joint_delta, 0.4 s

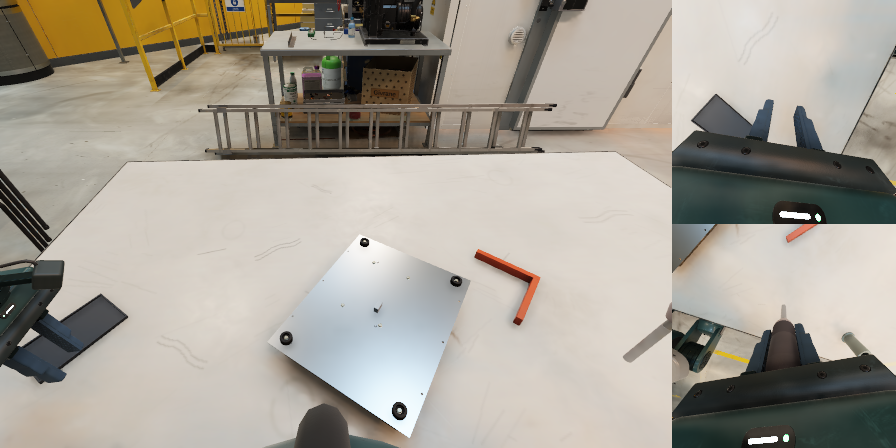R joints 89 94 -69 125 -78 107 -2, 298 -399 252, -1 0 -100, 58 -82 0, 30. L joints 71 91 -78 125 -85 78 -56, 322 352 126, 0 -18 -98, -100 -1 0, 30. Torso joints 350. Base. Camera 114 -3 527, 76 -3 -65, -3 -100 0

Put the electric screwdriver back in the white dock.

R492588514386465525244471 L503501505501504506501500 T497
